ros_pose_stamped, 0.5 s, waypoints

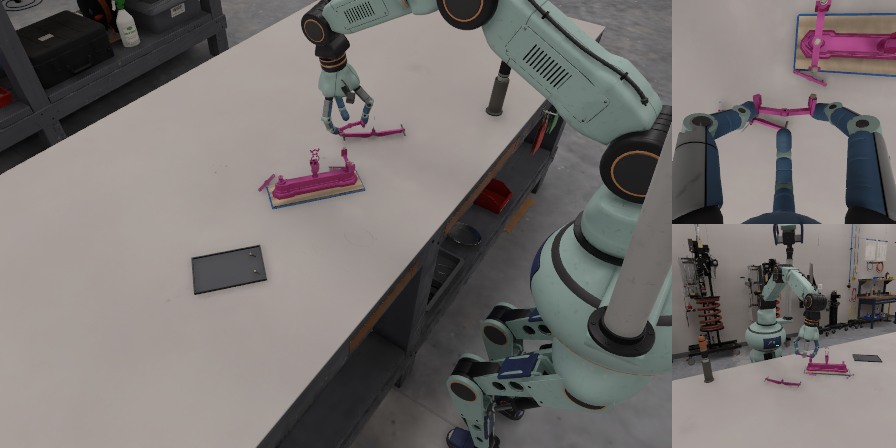R 586 -47 121, -15 -14 -98, 89 41 -19, 45, tips 0 -41 146, 34 23 146, -8 5 140. Base. Camera -13 787 836, 42 -55 -73, -80 -60 -1
pose: {position: {x: 0.5861, y: -0.0473, z: 0.1205}, orientation: {x: -0.532, y: -0.841, z: 0.099, w: 0.024}}
gripper: {position: 0.0446}
thumb: {thumb_x: 0.0000, thumb_y: -0.0406, thumb_z: 0.1464}
index: {index_x: 0.0337, index_y: 0.0227, index_z: 0.1463}
middle: {middle_x: -0.0084, middle_y: 0.0048, middle_z: 0.1395}
base: {forward: 0.0000, left: 0.0000, turn_left: 0.000}

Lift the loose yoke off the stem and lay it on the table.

pose: {position: {x: 0.5795, y: -0.0427, z: 0.1028}, orientation: {x: -0.532, y: -0.841, z: 0.100, w: 0.024}}
gripper: {position: 0.0296}
thumb: {thumb_x: -0.0010, thumb_y: -0.0219, thumb_z: 0.1414}
index: {index_x: 0.0153, index_y: 0.0004, index_z: 0.1384}
middle: {middle_x: -0.0083, middle_y: 0.0047, middle_z: 0.1396}
